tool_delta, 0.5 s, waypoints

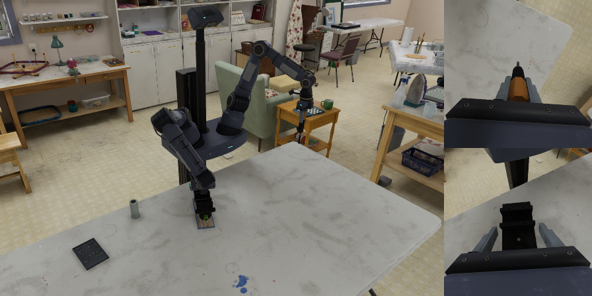R -92 967 1305, -13 70 70, 98 0 18, 86. L 464 778 1699, 0 100 1, 63 0 78, 28. Base. Camera 1081, 1 50 87, 100 -1 0

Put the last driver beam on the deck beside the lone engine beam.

R500500477500500500500 L500500499500500500472
